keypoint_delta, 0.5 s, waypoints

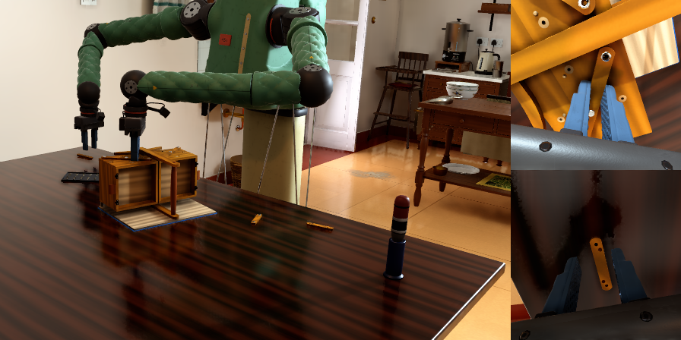R -613 582 2296, 0 100 0, -53 0 -85, 34. L -331 463 1735, -1 100 -1, 6 -1 -100, 13. Camera 631, 1 27 96, 100 -5 0

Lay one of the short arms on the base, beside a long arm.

R499537499496499492505499507 L501502500498501514500500488
